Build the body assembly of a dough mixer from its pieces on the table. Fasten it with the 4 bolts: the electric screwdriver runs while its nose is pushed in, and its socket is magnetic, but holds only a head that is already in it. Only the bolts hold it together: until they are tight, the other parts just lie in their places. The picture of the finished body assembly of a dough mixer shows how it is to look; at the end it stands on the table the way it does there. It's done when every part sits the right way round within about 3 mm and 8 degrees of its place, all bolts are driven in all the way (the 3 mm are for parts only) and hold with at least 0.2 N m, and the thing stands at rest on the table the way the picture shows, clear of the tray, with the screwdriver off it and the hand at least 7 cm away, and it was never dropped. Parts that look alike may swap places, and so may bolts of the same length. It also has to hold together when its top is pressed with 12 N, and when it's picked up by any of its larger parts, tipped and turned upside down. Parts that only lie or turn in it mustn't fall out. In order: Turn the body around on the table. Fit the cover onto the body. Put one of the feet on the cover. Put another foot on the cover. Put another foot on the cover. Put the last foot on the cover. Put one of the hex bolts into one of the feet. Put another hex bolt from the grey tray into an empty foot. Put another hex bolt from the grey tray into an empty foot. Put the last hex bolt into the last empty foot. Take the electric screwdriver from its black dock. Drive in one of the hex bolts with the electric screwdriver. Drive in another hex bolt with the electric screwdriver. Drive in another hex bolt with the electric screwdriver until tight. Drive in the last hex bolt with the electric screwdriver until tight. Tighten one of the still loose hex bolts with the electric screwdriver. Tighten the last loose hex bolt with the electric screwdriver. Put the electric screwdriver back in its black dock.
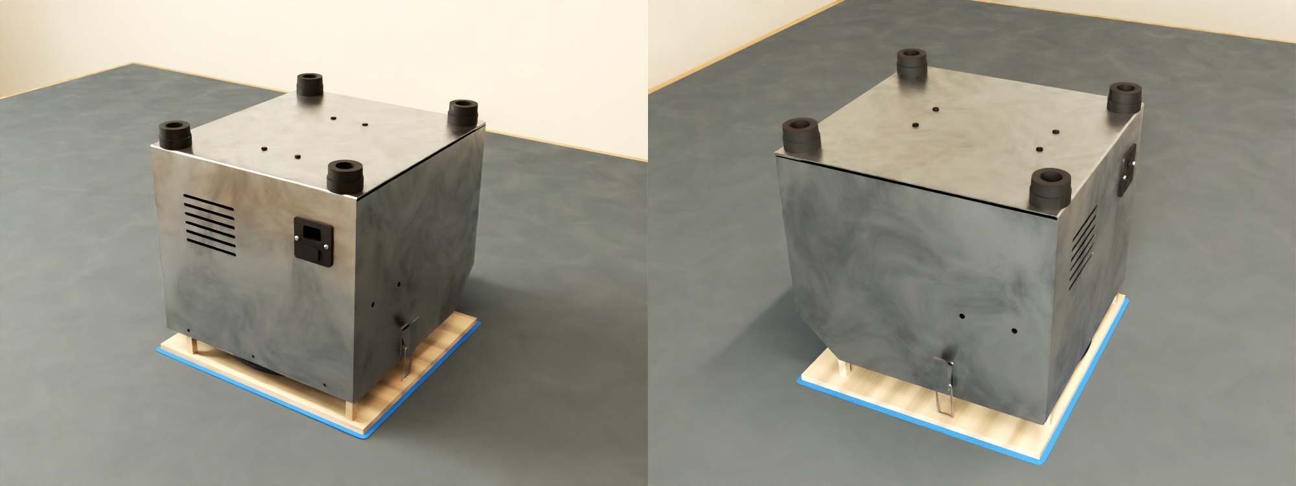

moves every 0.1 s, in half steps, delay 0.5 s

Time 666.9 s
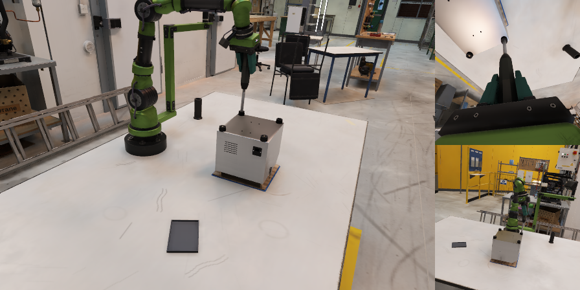C527 R525553510521594528420500560033e438508515

R497466497
R492464488500504500500
R485468473500508500500
R476478452500514500500
R466490433500518500500
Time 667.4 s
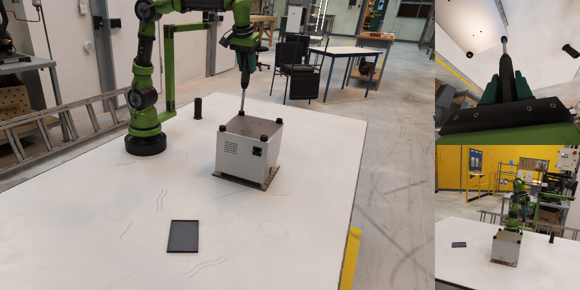C527 R525551510521594528420500560033e439508514

R464498422500522500500
R463498417500524500500
R464496415501526498500
R464496415501528498500
R466496421501528498500
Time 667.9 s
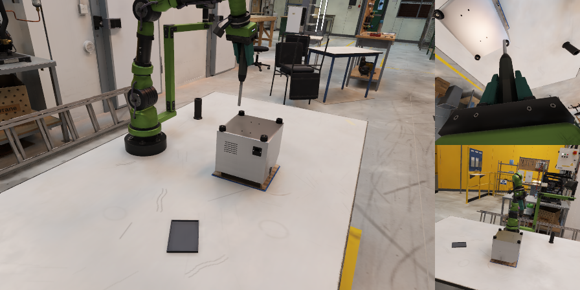C527 R521545502523594527425500566033e437508514

R473500432501524498500
R481504450501520498500
R489508472500512500500
R496506488500506500500
R500504496
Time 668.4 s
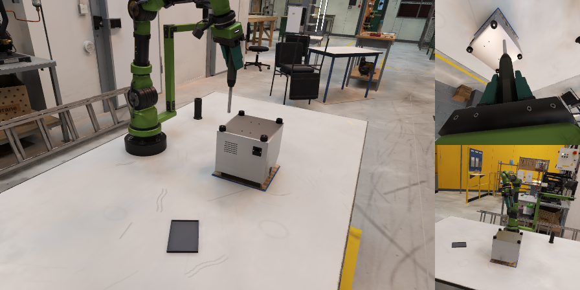C527 R511544480530593521443500582033e433507514

hold
hold
hold
hold
hold
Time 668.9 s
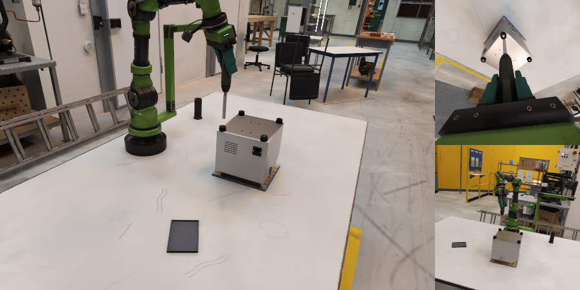C527 R508546470534593518454500589033e433507513

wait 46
R500502500
R500508500499500502500
R500516500
R502524501499500504500
R502522501
R502514501
R500508500
R500506500
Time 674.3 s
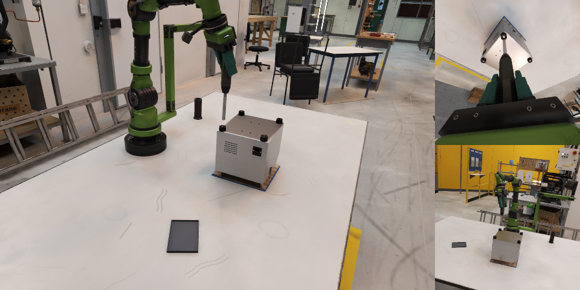C527 R508548470533593517454500589033e433507513

hold
R500502500
hold
R498502499
R498504499
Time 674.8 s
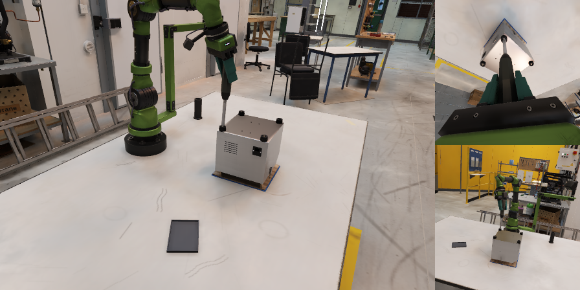C527 R508552471531593517454500589033e433507513

hold
R500504500
hold
hold
hold
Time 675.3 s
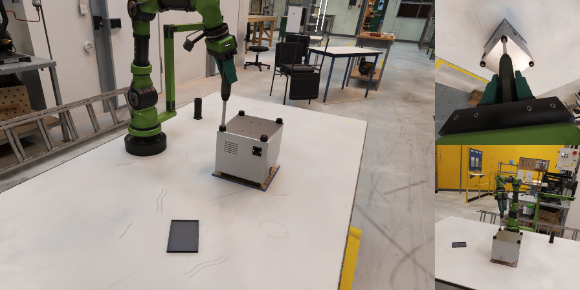C527 R508553471532593517454500589033e433507513

hold
hold
hold
hold
hold
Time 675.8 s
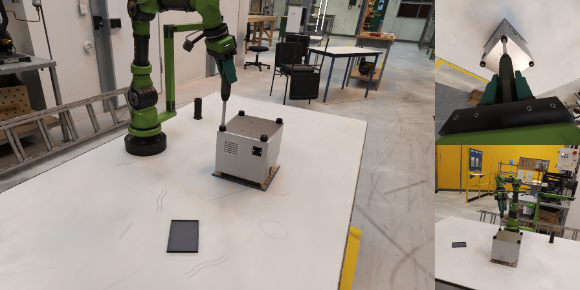C527 R508553471532593517454500589033e433507513

hold
hold
hold
hold
hold
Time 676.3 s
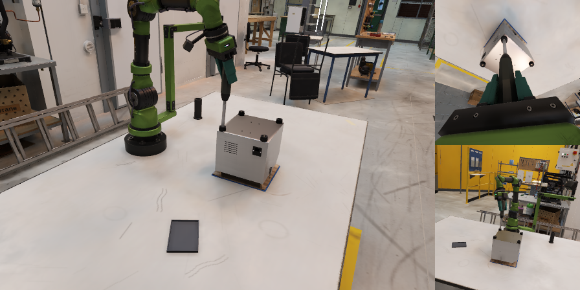C527 R508553471532593517454500589033e433507513

hold
hold
hold
hold
hold
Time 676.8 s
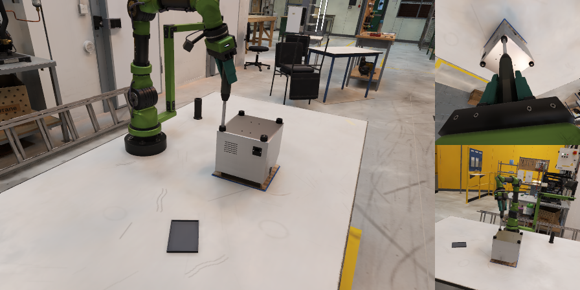C527 R508553471532593517454500589033e433507513

hold
hold
hold
hold
hold
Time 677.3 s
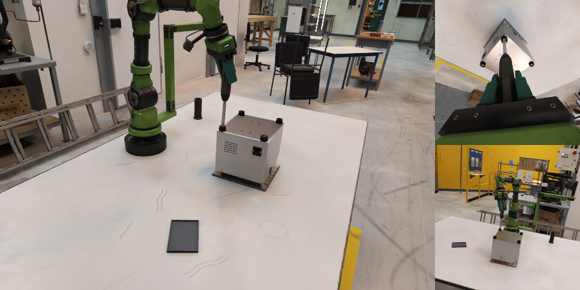C527 R508553471532593517454500589033e433507513

hold
hold
hold
hold
hold
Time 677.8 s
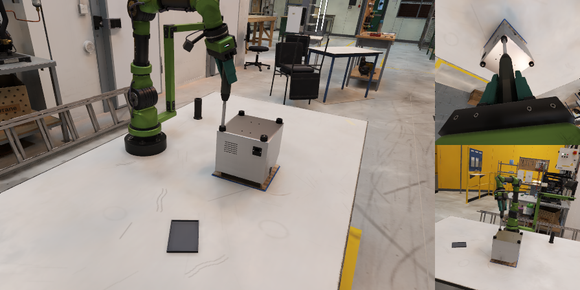C527 R508553471531593517454500589033e433507513

hold
hold
hold
hold
hold
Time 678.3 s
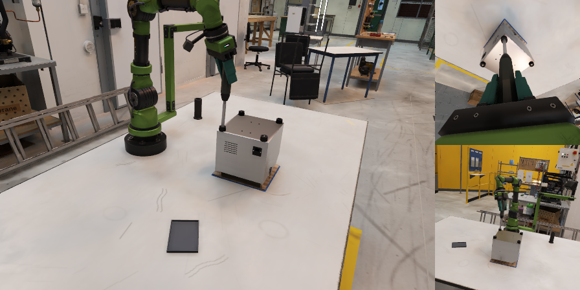C527 R508553471531593517454500589033e433507513

hold
hold
hold
hold
hold
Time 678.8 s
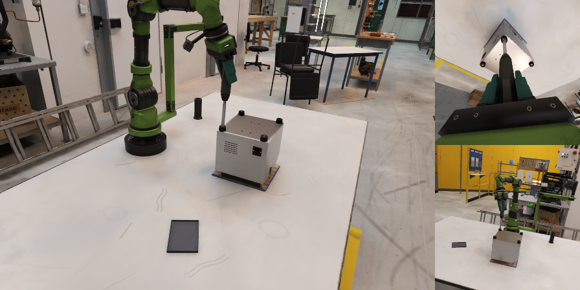C527 R508553471531593517454500589033e433507513

hold
hold
hold
hold
hold
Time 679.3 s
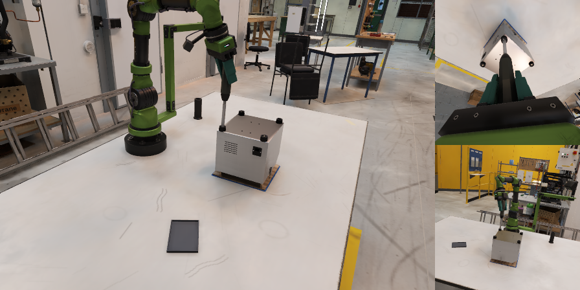C527 R508553471531593517454500589033e433507513

hold
hold
hold
hold
hold
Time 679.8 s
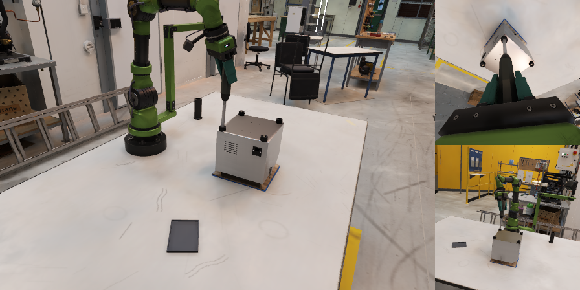C527 R508553470531593517454500589033e433507513

hold
hold
R500504500
hold
R500506500
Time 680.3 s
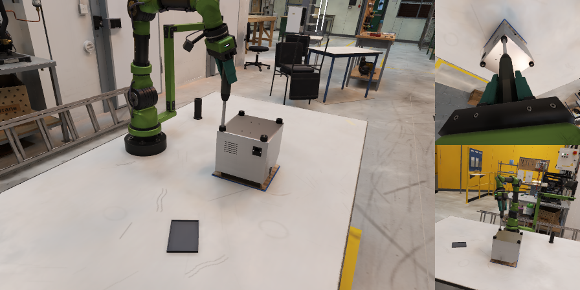C527 R508553471531593517454500589033e433507513

hold
R500506500
R500506500
R500508500
hold
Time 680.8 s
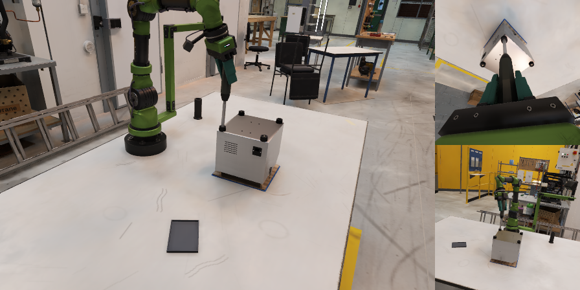C527 R508553470531593517454500589033e433507513

hold
hold
hold
hold
hold
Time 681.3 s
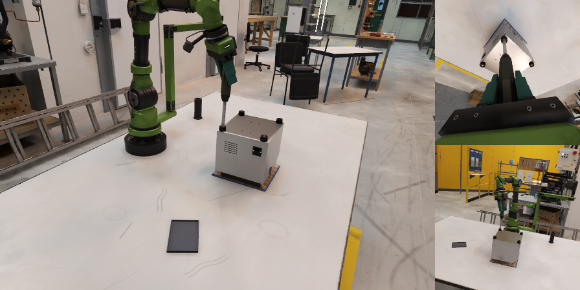C527 R508554471532593517454500589033e433507514

hold
hold
R500506500
hold
hold
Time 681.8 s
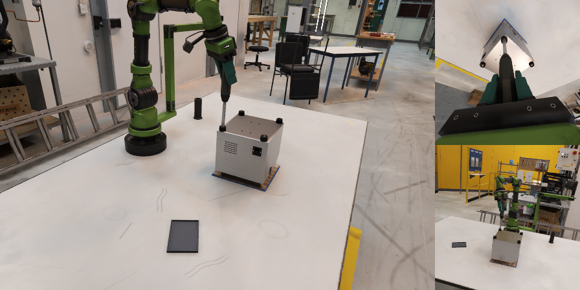C527 R508554470532593517454500589033e432507514

hold
hold
hold
R500506500
hold
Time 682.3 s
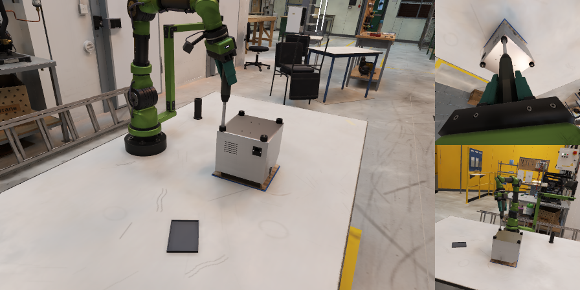C527 R508554470532593517454500589033e433507513

hold
hold
hold
R499502502
R499500502
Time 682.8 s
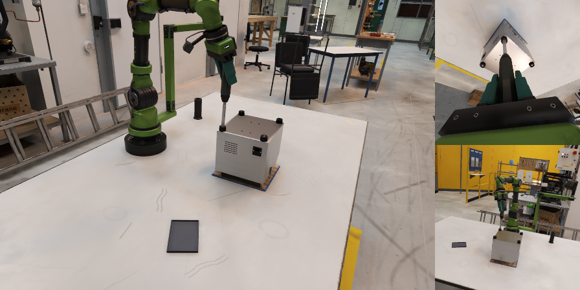C527 R508554470532593517454500589033e433507513

R501500503
R500498500
R500500500
hold
hold
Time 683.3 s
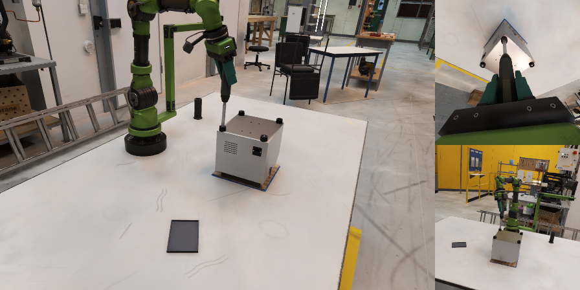C527 R508554471532593516454500589033e432507514

hold
hold
hold
hold
hold
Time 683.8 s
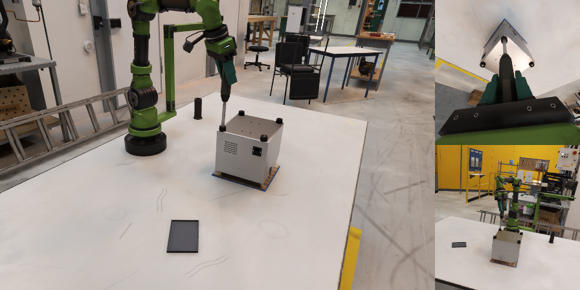C527 R508554471532593516454500589033e433507514

hold
hold
hold
hold
hold
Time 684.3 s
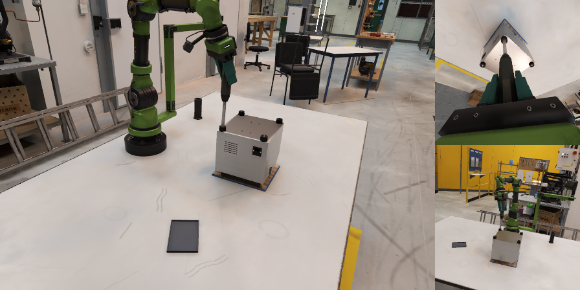C527 R508554471532593516454500589033e433507514

hold
hold
hold
hold
hold
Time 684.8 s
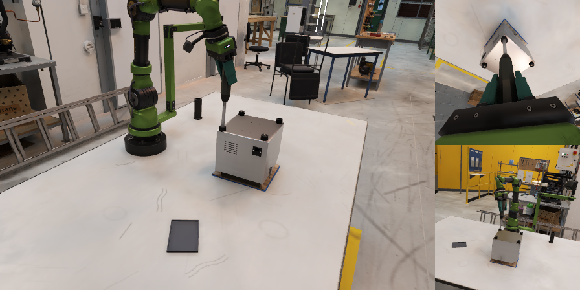C527 R508554471532593516454500589033e433507514

hold
hold
hold
hold
hold
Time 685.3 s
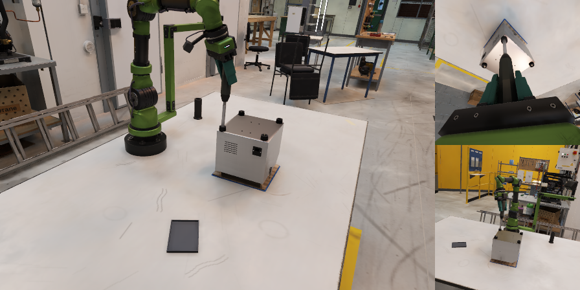C527 R508554471532593516454500589033e433507514

hold
hold
hold
hold
hold
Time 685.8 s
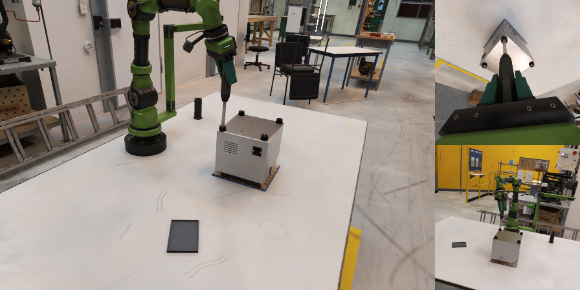C527 R508554471532593516454500589033e433507514

hold
hold
hold
hold
hold
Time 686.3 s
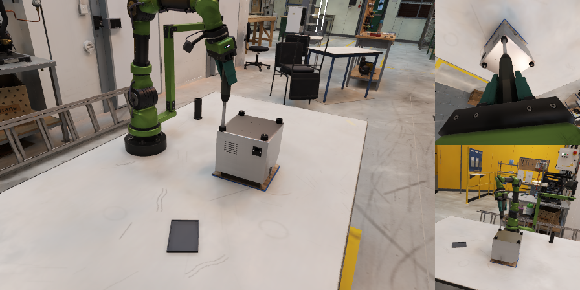C527 R508554471532593516454500589033e433507514

hold
hold
hold
hold
hold
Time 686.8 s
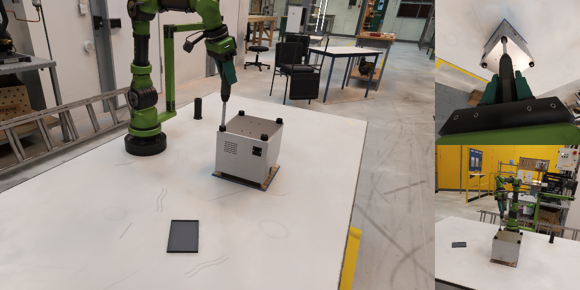C527 R508554471532593516454500589033e433507514

hold
hold
hold
hold
hold
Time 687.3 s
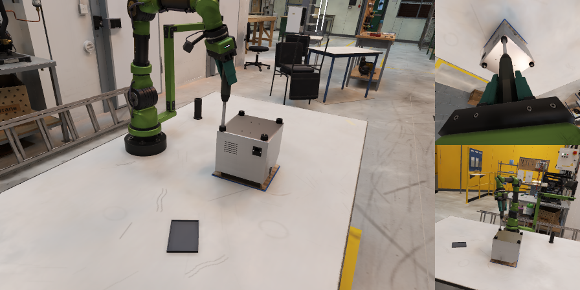C527 R508554471532593516454500589033e433507514

hold
hold
hold
hold
hold
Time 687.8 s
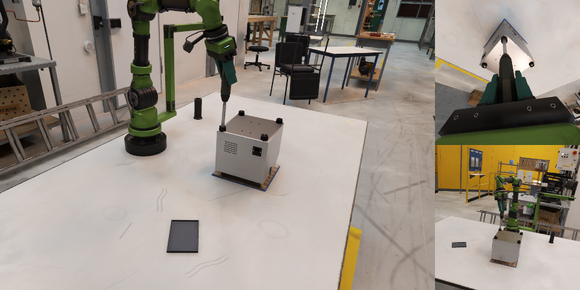C527 R508554471532593516454500589033e433507514

hold
hold
hold
hold
hold
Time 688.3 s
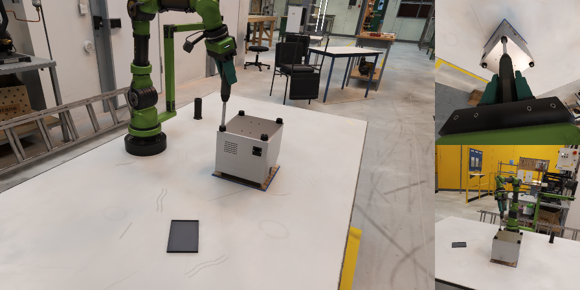C527 R508554471532593516454500589033e433507514

hold
hold
hold
hold
hold
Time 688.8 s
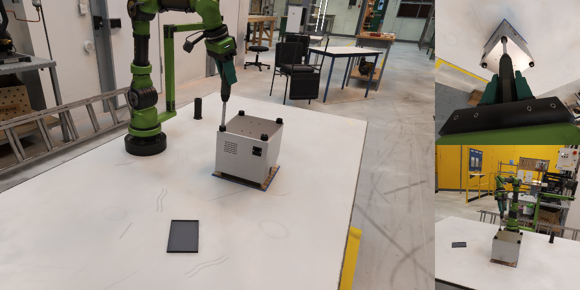C527 R508554471532593516454500589033e433507514

hold
hold
hold
hold
hold
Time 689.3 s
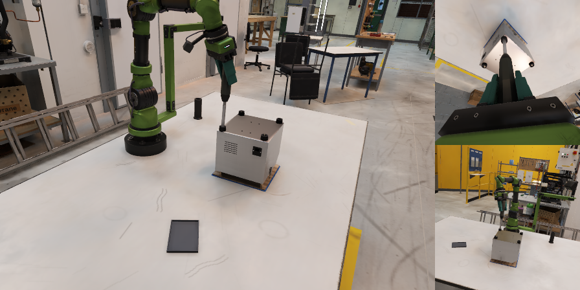C527 R508554471532593516454500589033e433507514

hold
hold
hold
hold
hold
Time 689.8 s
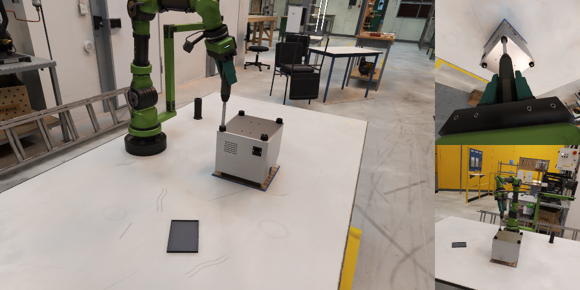C527 R508554471532593516454500589033e433507514

hold
hold
hold
hold
hold
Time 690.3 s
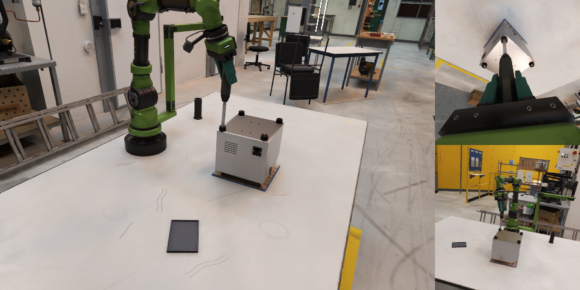C527 R508554471532593516454500589033e433507514

hold
hold
hold
hold
hold
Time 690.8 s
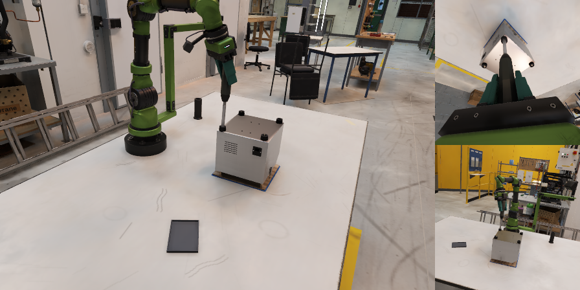C527 R508554471532593516454500589033e433507514

hold
hold
hold
hold
hold
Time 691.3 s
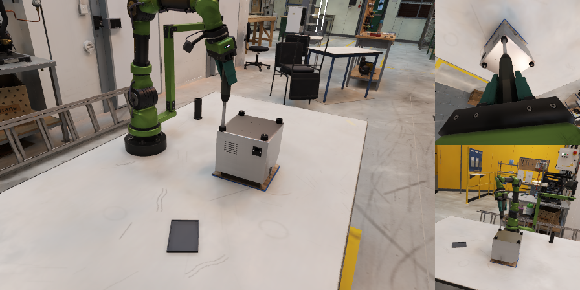C527 R508554471532593516454500589033e433507514

hold
hold
hold
hold
hold
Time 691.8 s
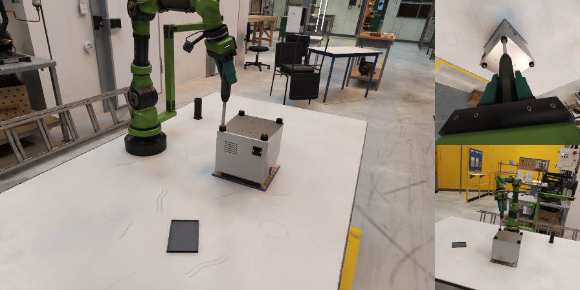C527 R508554471532593516454500589033e433507514

hold
hold
hold
hold
hold
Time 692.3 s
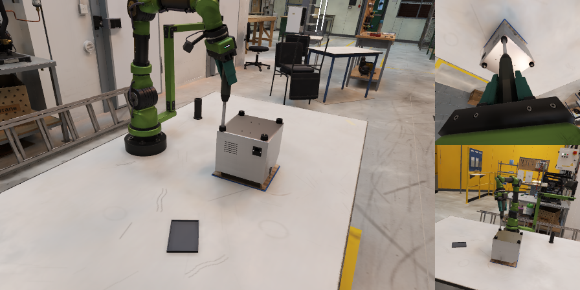C527 R508554471532593516454500589033e433507514

hold
hold
hold
hold
hold
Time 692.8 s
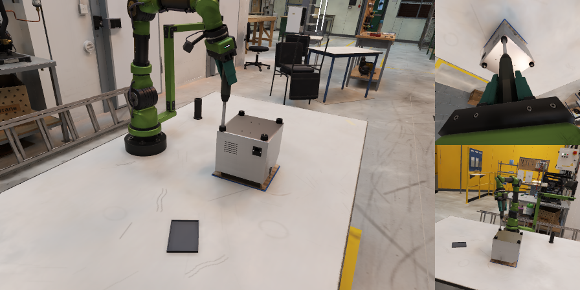C527 R508554471532593516454500589033e433507514

hold
hold
hold
R500502500
R500504500
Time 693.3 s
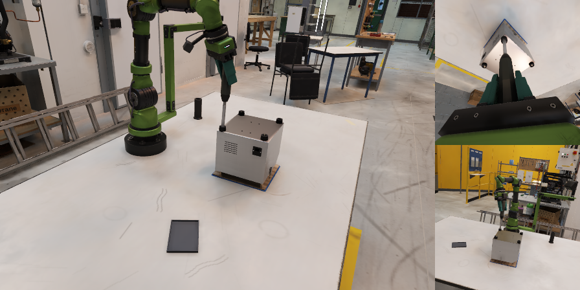C527 R508554471532593516454500589033e433507514

R500506500
R500508500
hold
hold
R500506500
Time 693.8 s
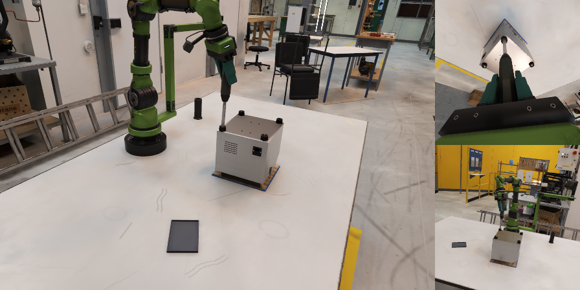C527 R508554471532593516454500589033e433507514

hold
hold
R500506500
hold
hold
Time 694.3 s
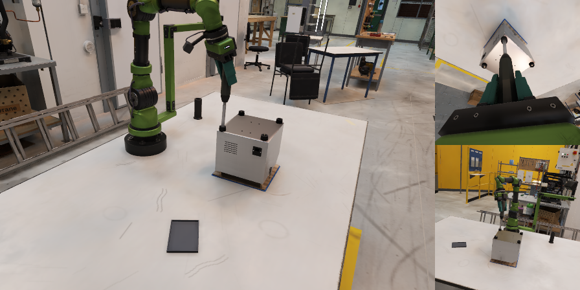C527 R508554471532593517454500589033e432507514

hold
hold
hold
R500506500
hold
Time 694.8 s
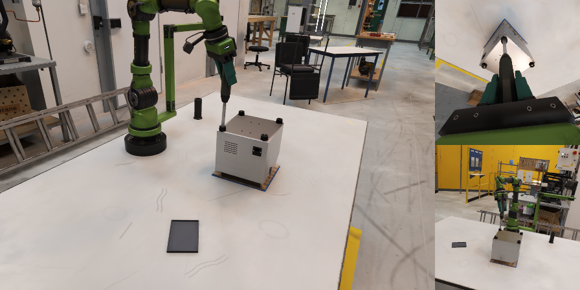C527 R508554470532593517454500589033e433507514

hold
hold
hold
hold
hold
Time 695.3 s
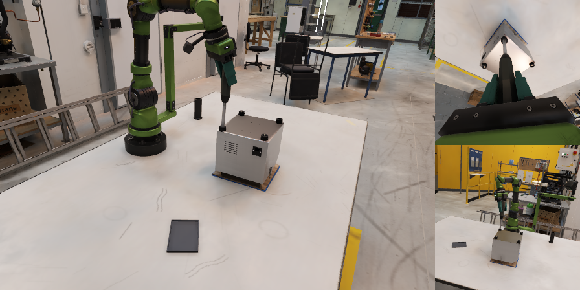C527 R508554470532593517454500589033e433507514

R500506500
hold
hold
hold
R499502502
